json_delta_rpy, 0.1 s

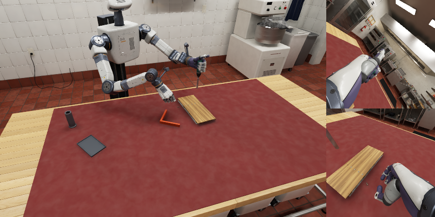R 661 -66 93, -3 49 -87, 96 -21 -16, 8, tips 17 30 106, 18 64 108, 6 43 74, -10 40 66, -22 39 59. L 783 44 334, 60 -80 5, -79 -60 -7, 0, tips 66 -95 79, 22 -44 77, 5 -41 75, -11 -39 74, -29 -45 76. Base. Camera 1396 -901 833, -56 57 -59, 72 70 0

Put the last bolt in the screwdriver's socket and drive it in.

{"right": {"position": {"x": 1.7, "y": 9.2, "z": -4.5}, "rotation": {"roll": -5.1, "pitch": 0.0, "yaw": -2.9}}}
